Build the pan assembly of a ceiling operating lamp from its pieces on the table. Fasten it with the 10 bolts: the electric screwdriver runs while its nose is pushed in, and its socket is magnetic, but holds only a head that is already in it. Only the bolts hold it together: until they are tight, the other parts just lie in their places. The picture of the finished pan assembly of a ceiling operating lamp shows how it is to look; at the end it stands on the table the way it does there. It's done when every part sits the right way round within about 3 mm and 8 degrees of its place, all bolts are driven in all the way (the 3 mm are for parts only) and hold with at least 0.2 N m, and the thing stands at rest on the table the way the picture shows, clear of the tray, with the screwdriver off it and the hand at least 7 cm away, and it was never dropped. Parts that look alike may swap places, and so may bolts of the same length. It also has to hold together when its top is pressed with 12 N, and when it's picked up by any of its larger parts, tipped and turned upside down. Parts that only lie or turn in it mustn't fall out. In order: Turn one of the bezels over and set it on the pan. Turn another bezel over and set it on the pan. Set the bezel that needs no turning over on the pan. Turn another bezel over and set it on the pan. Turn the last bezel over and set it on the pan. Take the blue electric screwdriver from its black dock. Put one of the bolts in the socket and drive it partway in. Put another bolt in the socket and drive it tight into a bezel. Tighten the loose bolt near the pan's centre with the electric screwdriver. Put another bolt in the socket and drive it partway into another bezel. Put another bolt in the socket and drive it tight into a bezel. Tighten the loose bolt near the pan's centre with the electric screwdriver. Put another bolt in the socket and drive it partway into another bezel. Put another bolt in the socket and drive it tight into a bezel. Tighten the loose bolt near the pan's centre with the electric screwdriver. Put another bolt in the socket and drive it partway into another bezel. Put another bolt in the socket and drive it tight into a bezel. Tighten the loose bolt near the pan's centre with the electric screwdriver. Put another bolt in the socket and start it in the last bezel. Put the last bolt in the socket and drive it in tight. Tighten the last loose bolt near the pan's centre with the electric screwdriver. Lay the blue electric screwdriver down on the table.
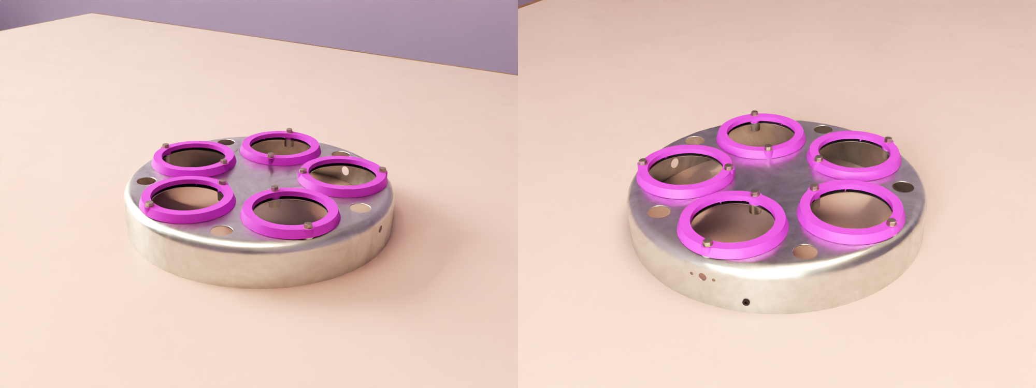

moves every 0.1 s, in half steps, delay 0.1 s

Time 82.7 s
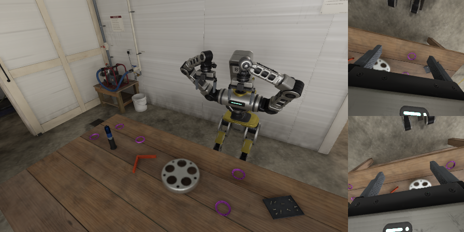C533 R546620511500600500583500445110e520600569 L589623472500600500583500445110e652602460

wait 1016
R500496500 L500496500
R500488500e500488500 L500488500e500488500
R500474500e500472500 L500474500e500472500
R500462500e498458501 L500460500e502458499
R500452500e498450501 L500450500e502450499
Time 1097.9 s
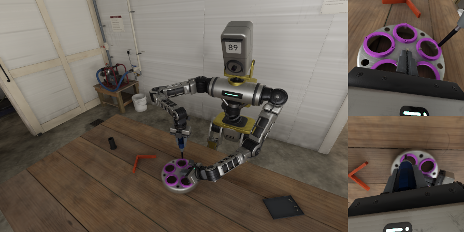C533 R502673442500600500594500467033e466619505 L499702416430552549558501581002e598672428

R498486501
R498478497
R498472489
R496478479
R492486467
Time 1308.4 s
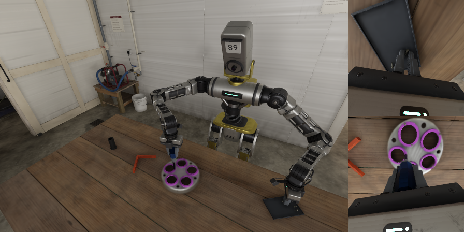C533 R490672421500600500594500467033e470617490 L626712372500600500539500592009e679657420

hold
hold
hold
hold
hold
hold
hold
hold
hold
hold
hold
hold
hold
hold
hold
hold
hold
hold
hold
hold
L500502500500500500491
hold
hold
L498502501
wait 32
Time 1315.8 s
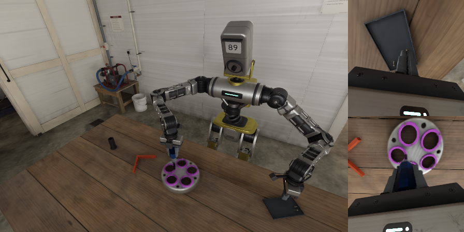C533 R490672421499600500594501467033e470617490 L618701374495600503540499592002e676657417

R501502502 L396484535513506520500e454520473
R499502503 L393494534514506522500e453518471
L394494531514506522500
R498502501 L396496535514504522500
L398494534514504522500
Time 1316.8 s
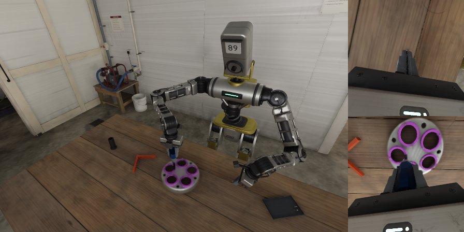C533 R490672421500600500594500467033e470618490 L562696393459586529551494586002e644671412

R501506502 L395492533510504522500
L394490531511504524500
L397490532511504524500
R500506500 L397490532513502523500
L397490532511502524500
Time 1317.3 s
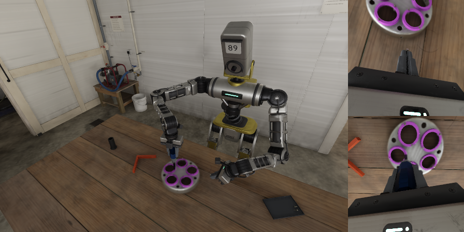C533 R490673421499600500594500467033e470618490 L534694402444573540555496584002e625674415

R499506498 L395488533511504524500
L397488532510504522500
R502508499 L401490531510502522500
L413496528508500519500
R500506500 L434512524506500513500
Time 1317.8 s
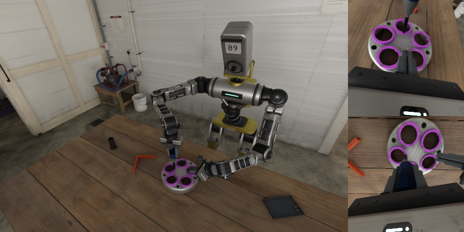C533 R490673421499600500594501467033e470618490 L508691411433556548558499582002e607672420

L454528521503500508500
L468540516
R500506500 L478540514
L488532508
L497524502
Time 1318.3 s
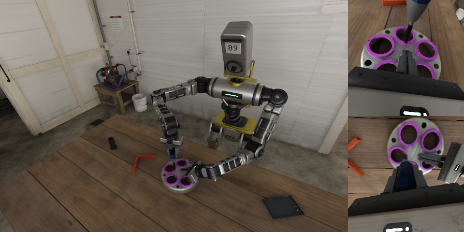C533 R490673421500600500594500467033e470618490 L500700416431553549558500582002e600672424

R500504500 L499520498
R500502500 L499516498
R500500500 L501510497
R499500498 L502512499
hold
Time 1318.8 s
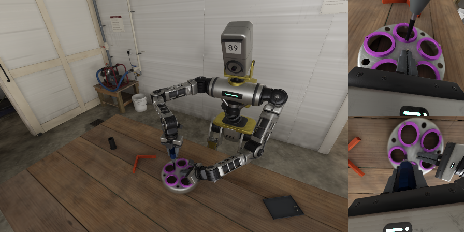C533 R490672421499600500594500467033e470618490 L499702416430552549558501581002e600671424

hold
R500502500
hold
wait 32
R499500498
R499496498
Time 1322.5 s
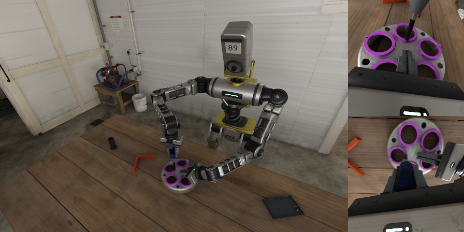C533 R490672421499600500594500467033e470618490 L499702416430552549558501581002e600672424

R500492500
R500488500
R500480500
R500476500
R500476500
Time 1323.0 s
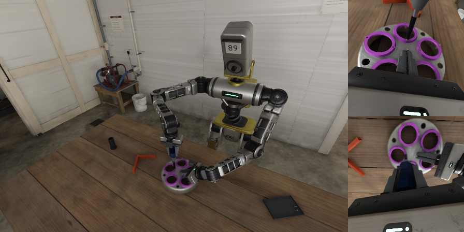C533 R490670421500600500594500467033e470616490 L499702416430552549558501581002e600672424

R500484500
hold
hold
hold
hold
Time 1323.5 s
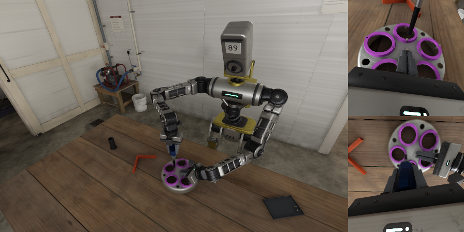C533 R490667421500600500594500467033e470616490 L499702416430552549558501581002e600672424

hold
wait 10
R499496498 L502510499
R499478498 L502498499
R501456497 L503482498
R514442488 L513462491
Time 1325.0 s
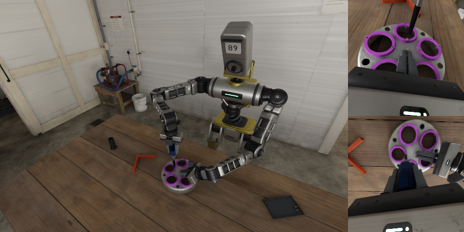C533 R490665421500600500594500467033e470614490 L499701415431553549558500582002e600672424

R533442478 L527450482
R551464464 L546454468
R561488455 L560466456e545502473
R565502453 L570492449
R566504454 L574512449
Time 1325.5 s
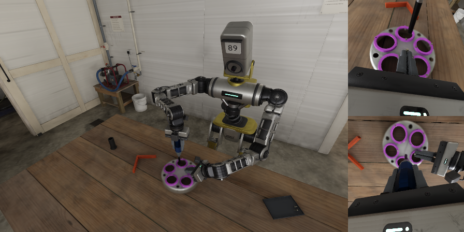C533 R501656413500600500594500467033e476611477 L510691408431553548558500582002e610672418

R564506456e537496447 L567520456503500505500
R564506456 L554518465505500508500
R564504456 L537514476510500512500
R564504458 L522510486514500517500
R552502463 L510506493513500520500
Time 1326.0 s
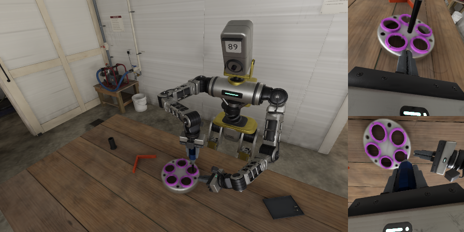C533 R518657400500600500594500467033e488611463 L524695398427545551558500582002e618674418

R538502475 L503502498513500520500
R520500487 L498502501516500521500e493510507
Re505494497 L498500501516500521500
L498500501512500518500e490506507
R500496500 L499500503510500515500
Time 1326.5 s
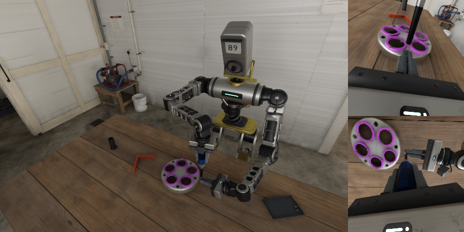C533 R525658396500600500594500467033e492610459 L525696397421523556558500582002e617676420

L499498503507500510500
hold
hold
L500500500
hold
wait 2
